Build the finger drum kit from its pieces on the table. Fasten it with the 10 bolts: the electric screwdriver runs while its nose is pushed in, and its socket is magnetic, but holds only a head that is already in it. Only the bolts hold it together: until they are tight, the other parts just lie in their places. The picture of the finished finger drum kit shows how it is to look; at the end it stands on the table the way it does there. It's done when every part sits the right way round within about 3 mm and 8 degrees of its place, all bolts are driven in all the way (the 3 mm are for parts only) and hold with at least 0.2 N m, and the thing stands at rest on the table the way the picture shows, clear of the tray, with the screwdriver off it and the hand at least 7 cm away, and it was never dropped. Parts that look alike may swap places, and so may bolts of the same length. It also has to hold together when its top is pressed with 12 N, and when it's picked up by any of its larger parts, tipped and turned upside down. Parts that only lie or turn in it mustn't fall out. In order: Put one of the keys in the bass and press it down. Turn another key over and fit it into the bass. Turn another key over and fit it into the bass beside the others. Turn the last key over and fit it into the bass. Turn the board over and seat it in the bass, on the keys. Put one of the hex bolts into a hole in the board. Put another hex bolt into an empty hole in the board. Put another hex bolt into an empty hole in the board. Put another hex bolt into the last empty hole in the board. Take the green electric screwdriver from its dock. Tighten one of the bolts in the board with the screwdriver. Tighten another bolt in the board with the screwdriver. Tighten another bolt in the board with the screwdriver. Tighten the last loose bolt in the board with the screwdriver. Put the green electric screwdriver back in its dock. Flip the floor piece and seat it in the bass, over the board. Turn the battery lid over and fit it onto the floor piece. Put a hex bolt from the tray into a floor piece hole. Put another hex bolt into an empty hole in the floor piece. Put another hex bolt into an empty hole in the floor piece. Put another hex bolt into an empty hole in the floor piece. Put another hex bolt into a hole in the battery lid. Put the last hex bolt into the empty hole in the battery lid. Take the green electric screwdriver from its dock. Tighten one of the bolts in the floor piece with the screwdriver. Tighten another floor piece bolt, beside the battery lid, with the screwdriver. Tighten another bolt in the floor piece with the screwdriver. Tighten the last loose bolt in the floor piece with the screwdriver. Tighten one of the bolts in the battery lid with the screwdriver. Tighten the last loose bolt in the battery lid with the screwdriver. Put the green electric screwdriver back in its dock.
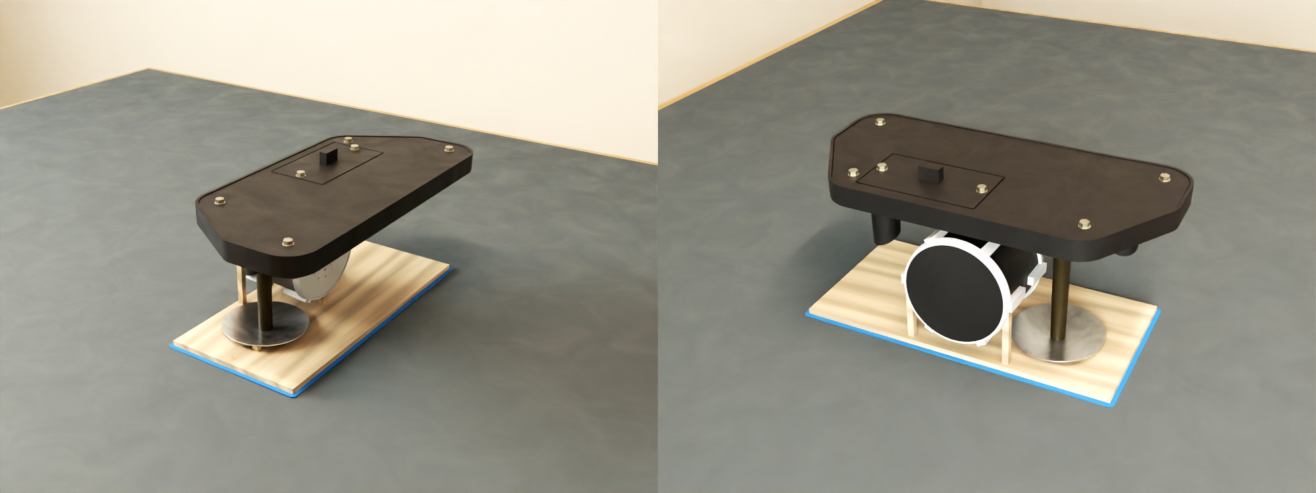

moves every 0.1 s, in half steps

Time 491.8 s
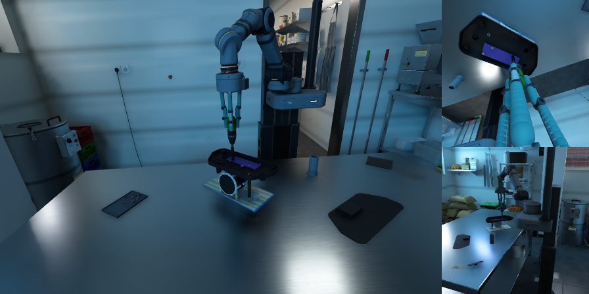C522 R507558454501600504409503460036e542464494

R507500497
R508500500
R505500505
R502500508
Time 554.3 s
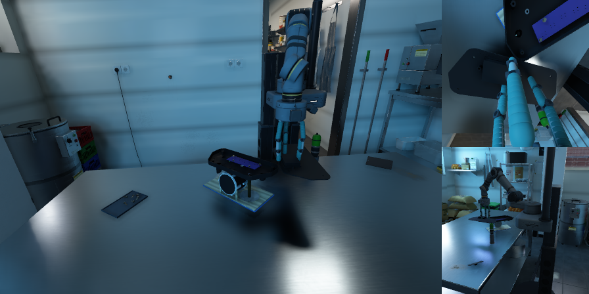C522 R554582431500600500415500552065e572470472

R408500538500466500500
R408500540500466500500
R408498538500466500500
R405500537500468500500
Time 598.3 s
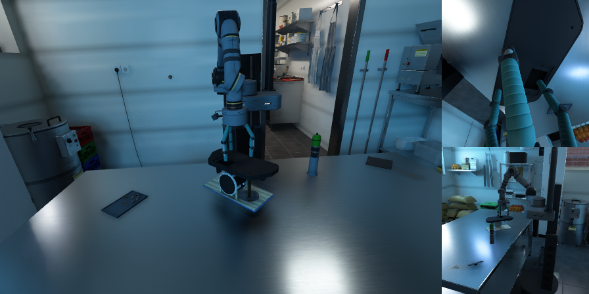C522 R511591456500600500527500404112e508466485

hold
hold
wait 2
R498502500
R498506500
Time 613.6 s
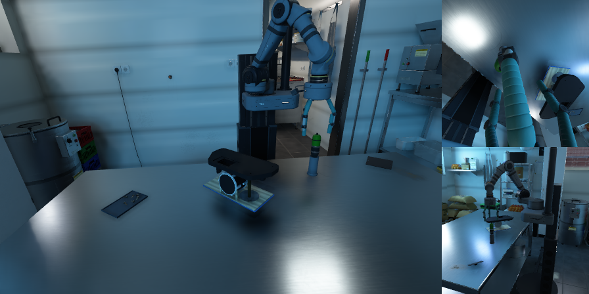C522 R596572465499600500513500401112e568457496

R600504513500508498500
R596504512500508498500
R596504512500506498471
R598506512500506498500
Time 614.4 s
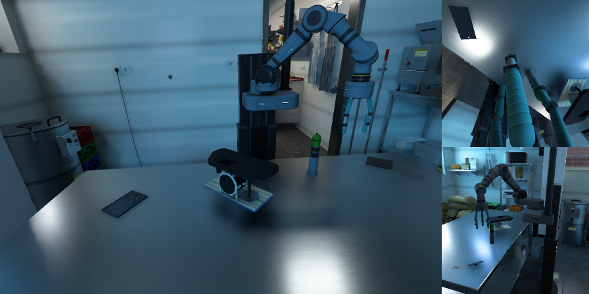C522 R640573470499600500501500400083e599465495

R598506512500506500500
R600508511500506498500
R600510511498506498500e567542507
R598514512498508498500
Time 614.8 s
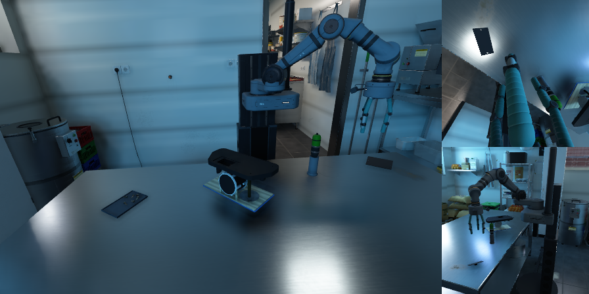C522 R661575473499600501496501400083e616474496

R596522512500506498500
R594536512500506498500
R586550512498506498500
R573564508497506496500
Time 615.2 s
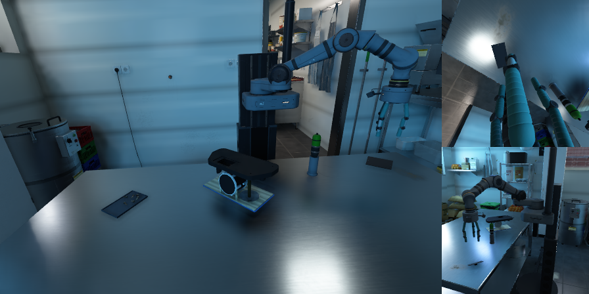C522 R682583476498600501491501400083e633487498

R554576504497504496500
R531586500499504496500
R516586499499504496500
R506578497500504498500
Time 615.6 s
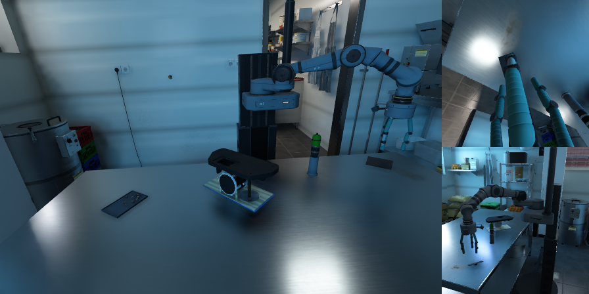C522 R690601477499600501487501401083e642502498

R502564500
R502550500
R502532498498500498500
R500514498
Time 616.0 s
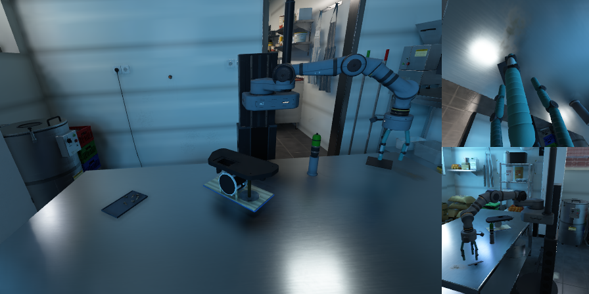C522 R690612477499600501486500401083e644510498

hold
hold
hold
hold
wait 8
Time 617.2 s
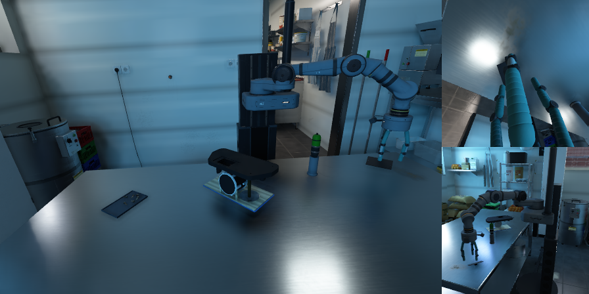C522 R690612477500600500486500401083e643510498

R498506500
R496516499500502500500
R496524499500504498500
R498522498500504498500
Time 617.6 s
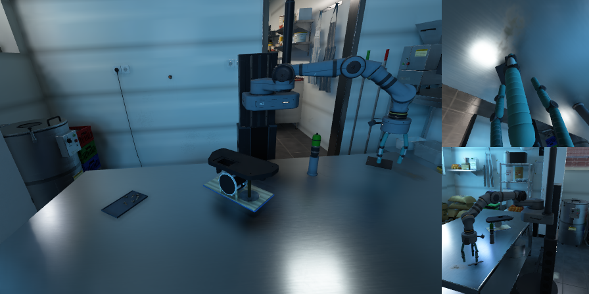C522 R689616476500600500484500401083e643511497

R498518500
R503512504
R503508506
R503506504
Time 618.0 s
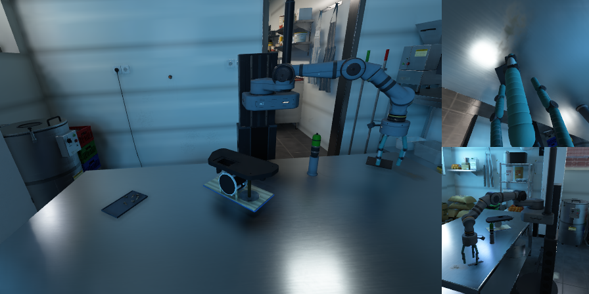C522 R690618477500600500484500401083e644513498

R503508504
R505508505
R505508505
R505506503
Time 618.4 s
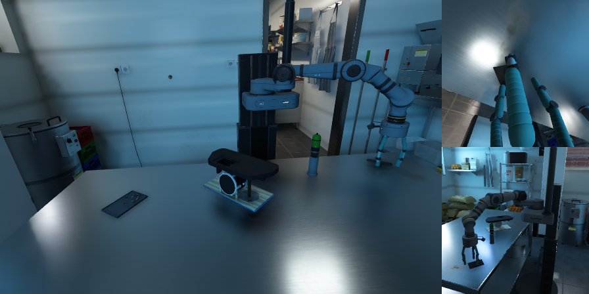C522 R691620478500600500484500401083e644515498

R502506502
R500504502
R503502506
R508498511
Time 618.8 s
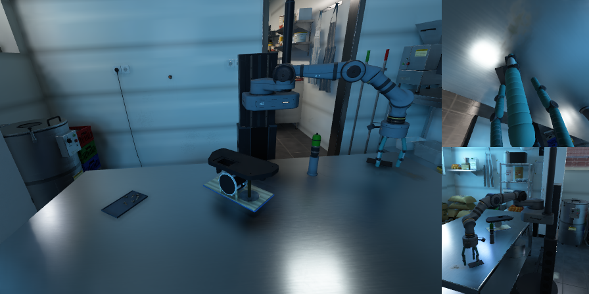C522 R691621479500600500484500401083e645516499

R511496514
R511496514
R508498511
R505498505
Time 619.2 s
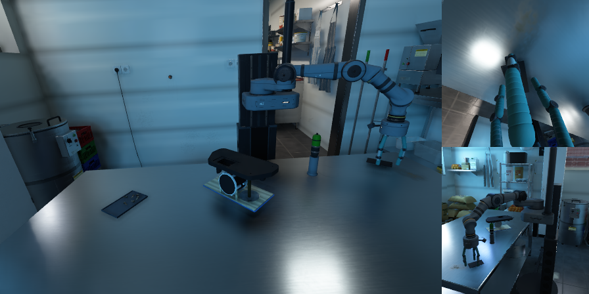C522 R693620482500600500484500401083e646516501

hold
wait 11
R500502502500500500503
R500508502
R500514500500500500497
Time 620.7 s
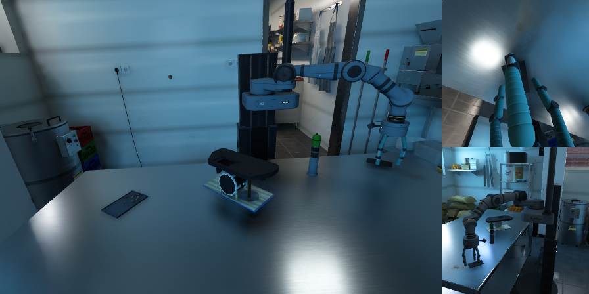C522 R693621482500600500484500401086e646516501

R500512498
hold
hold
R500498500500500500496
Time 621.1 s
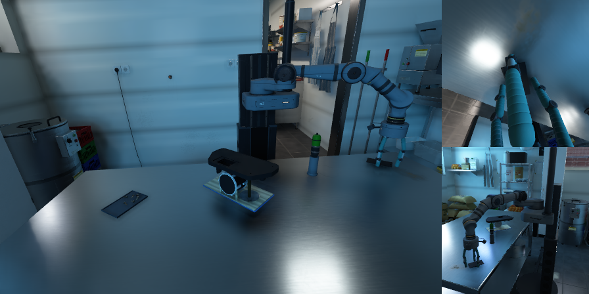C522 R693622482500600500484500401080e647518501

hold
hold
R500500500500500500496
hold
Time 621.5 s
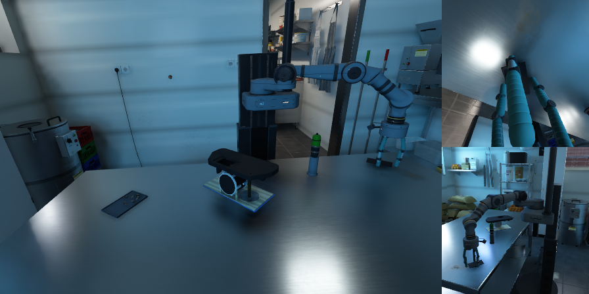C522 R693622482500600500484500401071e647517501

R500500500500500500487
hold
hold
hold
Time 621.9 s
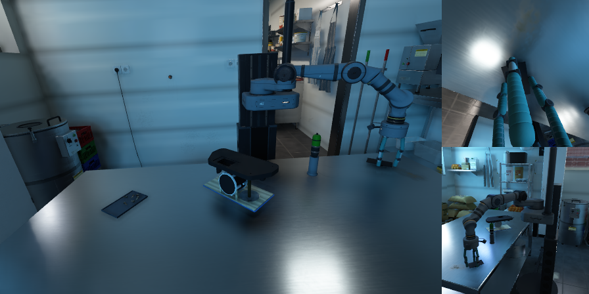C522 R693622482500600500484500401066e647517501

hold
R502500500500500500490
hold
R500500500
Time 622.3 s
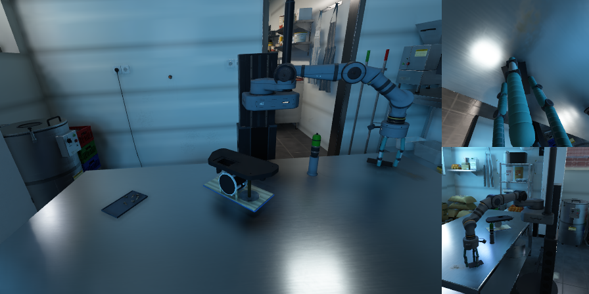C522 R694622482500600500484500401066e647518501

hold
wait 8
R500484500
R500460500
R500436500
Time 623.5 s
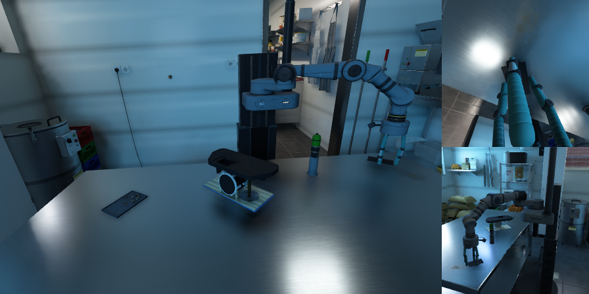C522 R694618482501600500484500401066e646514501

R500418500
R500406498
R498400500
R496396503
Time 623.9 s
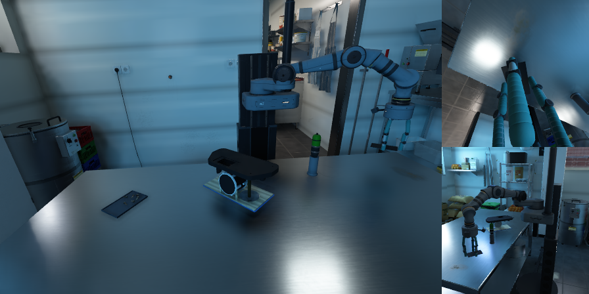C522 R694598481501600500484500401066e643500502

R494394501500502502500
R488398500
R477402498
R461406497e459444500
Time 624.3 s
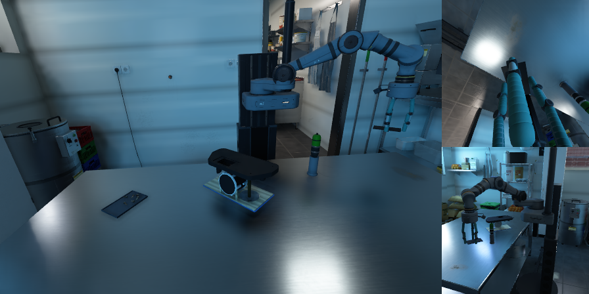C522 R691575481501600499483500401066e638485503

R442416497502502502500
R426432494
R411450495
R404468496
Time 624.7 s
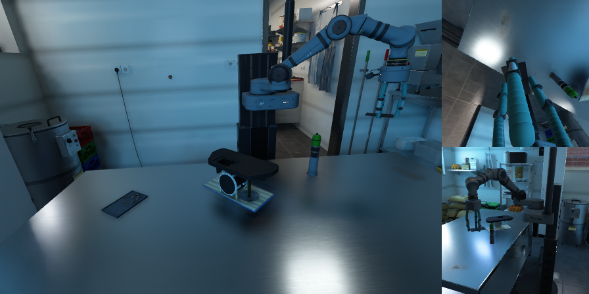C522 R676560480502600500482500402066e622471503

R398482497501502504500
R393494496
R395502496
R395506494502502502500
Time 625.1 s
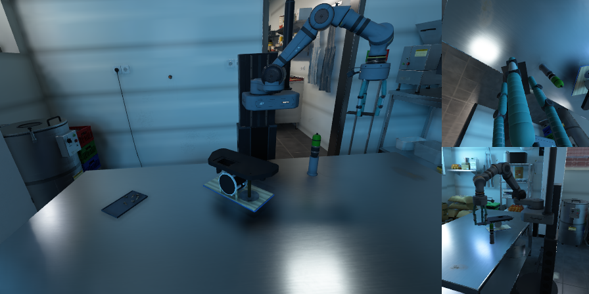C522 R653558480501600499481500402066e604461503

R395506494
R395506494
R395506494
R395506494502502502500
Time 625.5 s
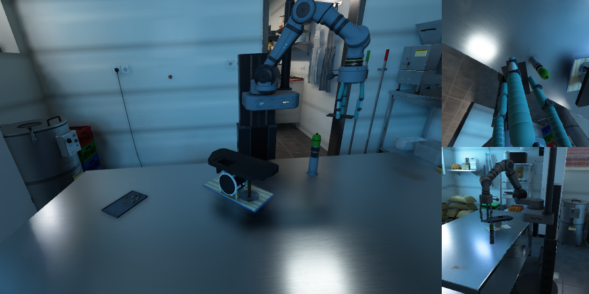C522 R630559478501600500481500402066e586455504

R395508494
R397508494500502502500
R397506494
R397506494
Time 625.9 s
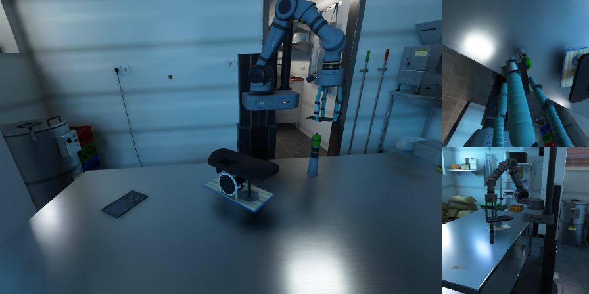C522 R607561477501600500479500402066e570451506

R397506494500502502500
R397506494
R395506494
R395508494500502502500
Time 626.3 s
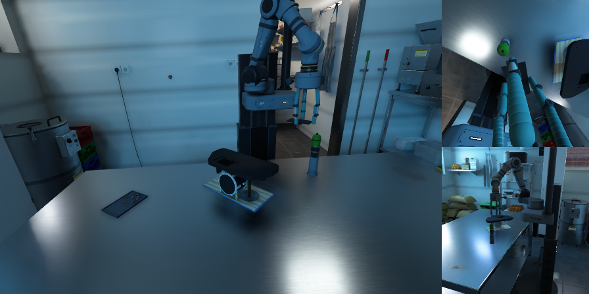C522 R585562475501600500479500402066e555449508

R395508494
R397508494500502502500
R397506494
R397506494
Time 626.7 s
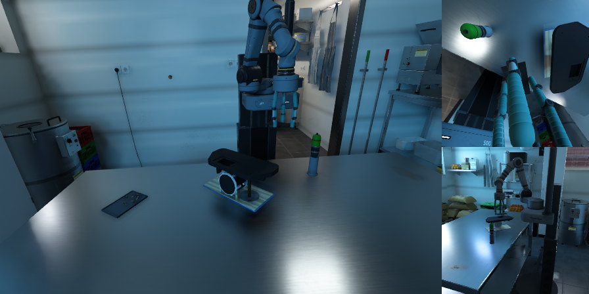C522 R561564474501600500478501403066e543448511

R399506493
R399508495500502502500
R398508497
R397506495
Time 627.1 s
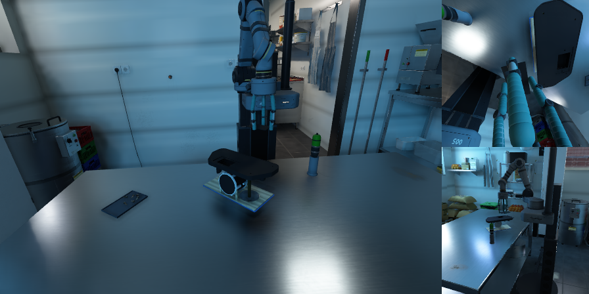C522 R539566473501600501477501403066e532449512

R397506494
R397510494498502502500
R397512494
R399516495500502502500
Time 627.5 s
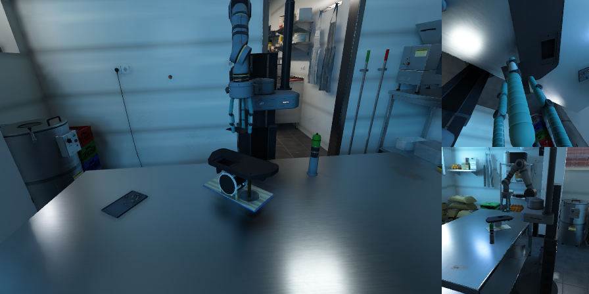C522 R516568472501600500476501403066e521451512

R401524495
R415536494
R430546495
R456550496
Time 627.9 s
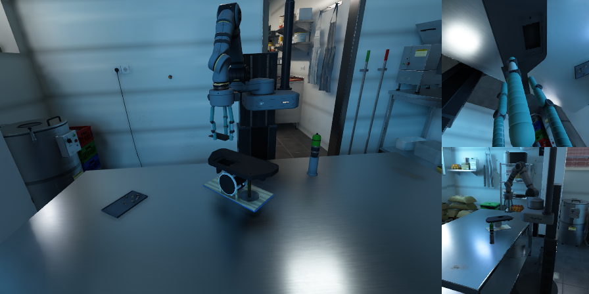C522 R497576471501600501476502403066e509457506

R483548497
R497538496498502502500
R502526498
R502514500
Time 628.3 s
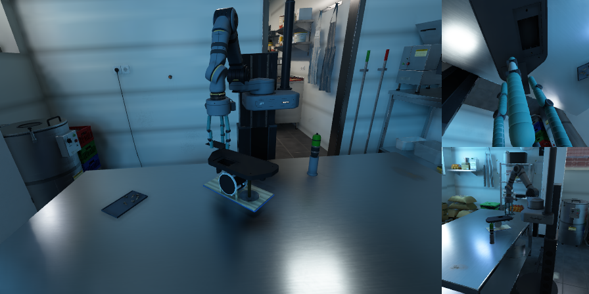C522 R495584470500600501475501403066e506461501

hold
hold
hold
hold
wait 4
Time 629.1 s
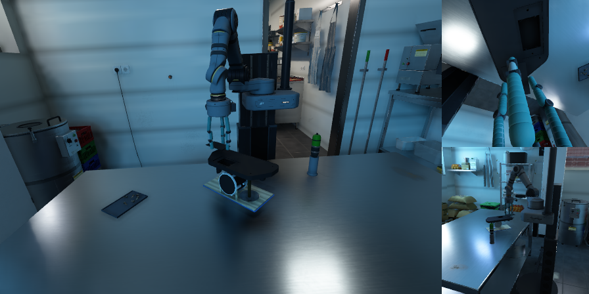C522 R495585471500600501475501403066e506461500

R500504500e497506505
R500508500
R500508500
R500508498
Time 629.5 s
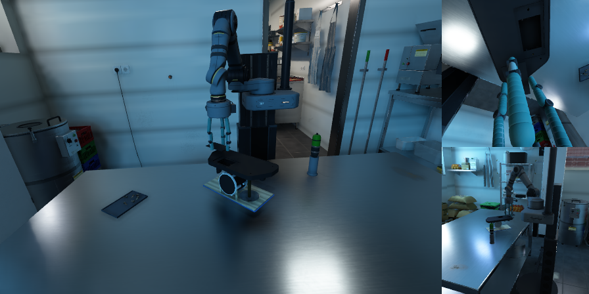C522 R495586470500600501475501403066e506463500

R500508498
R500508500
R500510500
R500510500
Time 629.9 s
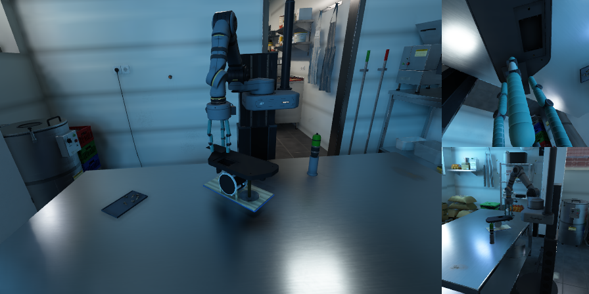C522 R495588470500600501475501403066e505464499

R500510500
R498508500
R500500500
hold
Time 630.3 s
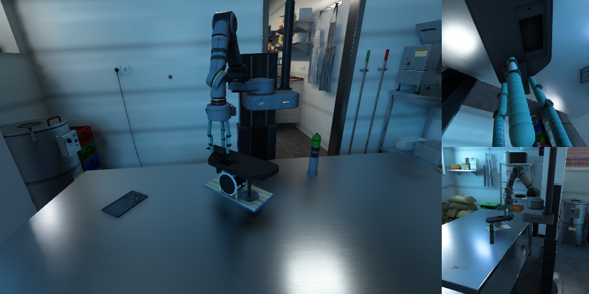C522 R495589470500600500475500403066e505464498

hold
hold
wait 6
R498500500500500500514
R498500500500500500513
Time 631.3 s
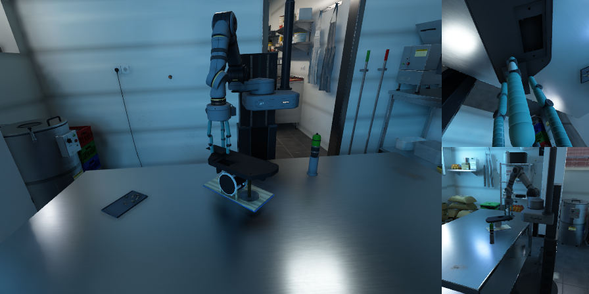C522 R495589470500600501475501403069e505464499

hold
hold
R500496500
R500480502
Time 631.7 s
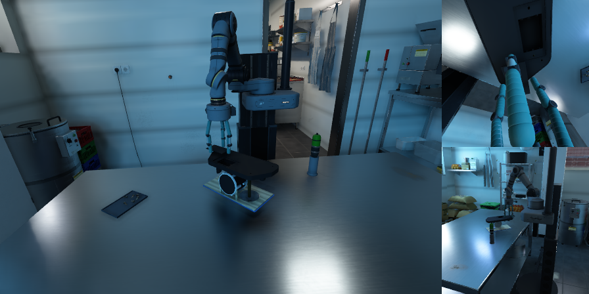C522 R495589470500600500475501403079e505464499

R495464507502504498460
R478462525510524490460
R463470542519546482460
R458484545525560471468
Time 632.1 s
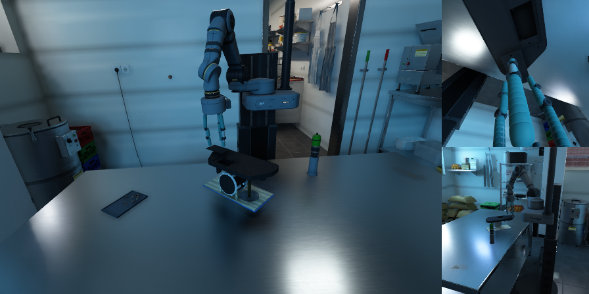C522 R491581475508599507459509409055e501462504

R462496544528566464500
R467502539525566459500
R472502534520566457500
R474502532516564456500
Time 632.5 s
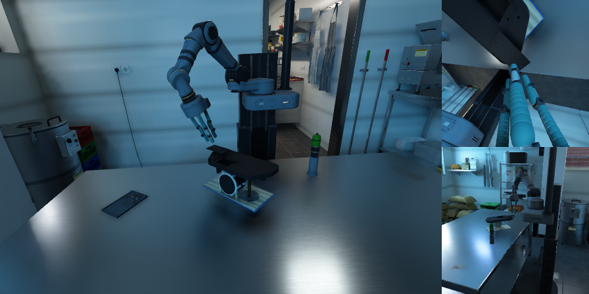C522 R483580484542590512429541443032e482473505

R475504527512562455500
R476504523507560452500
R478504523503558451500
R479504520501556451500
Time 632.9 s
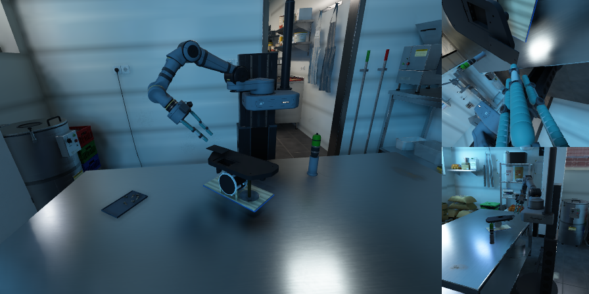C522 R478581489572569491431570480032e462489517

R479504518499556451500
R479504516497554452500
R477506517495552452500
R480512514492550451500
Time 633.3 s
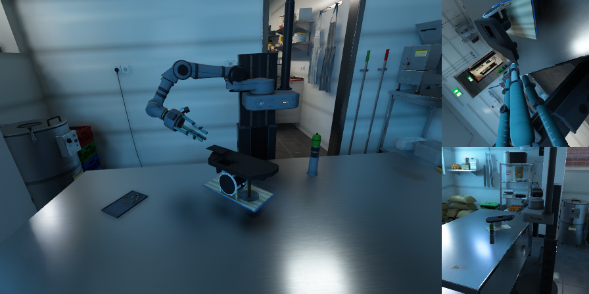C522 R473581493582539458458591501032e450509534

R485520507490548449500
R499530494488542449500
R513536481489532453500
R520536478492518471500
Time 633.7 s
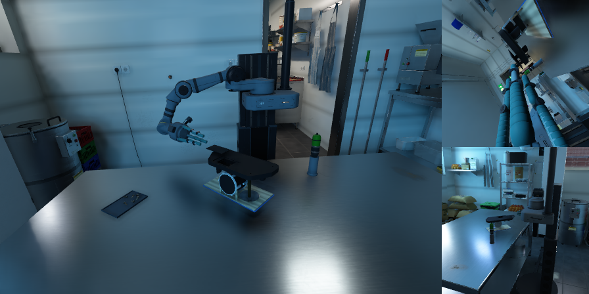C522 R472587492574504432496600501032e449534546

R521532480
R512518488
hold
hold
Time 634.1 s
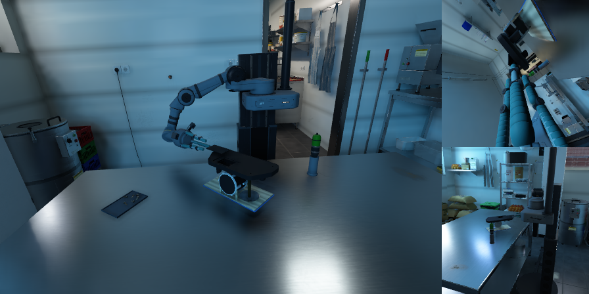C522 R475591489572499430500600499032e451541545

hold
hold
R502500498
R511502492
